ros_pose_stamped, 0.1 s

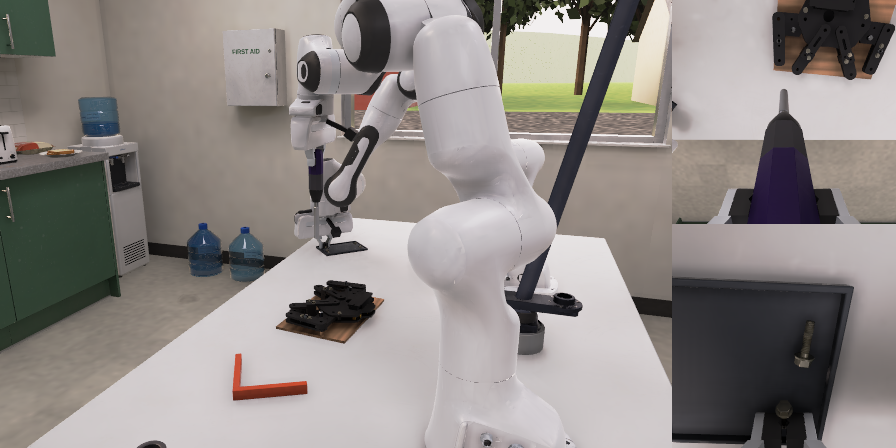R 627 -482 15, 0 0 -100, 70 71 0, 3. L 503 -114 357, 2 -1 -100, 0 100 -1, 34. Camera 18 1080 545, 33 -91 -26, -94 -34 -1
right_pose: {position: {x: 0.6268, y: -0.4817, z: 0.0152}, orientation: {x: -0.378, y: -0.926, z: -0.001, w: 0.002}}
right_gripper: {position: 0.0029}
left_pose: {position: {x: 0.5030, y: -0.1135, z: 0.3572}, orientation: {x: 0.001, y: 1.000, z: -0.003, w: 0.011}}
left_gripper: {position: 0.0337}

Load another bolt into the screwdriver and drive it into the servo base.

right_pose: {position: {x: 0.6268, y: -0.4817, z: 0.0162}, orientation: {x: -0.378, y: -0.926, z: -0.001, w: 0.002}}
right_gripper: {position: 0.0000}
left_pose: {position: {x: 0.5029, y: -0.1135, z: 0.3587}, orientation: {x: 0.001, y: 1.000, z: -0.002, w: 0.011}}
left_gripper: {position: 0.0239}
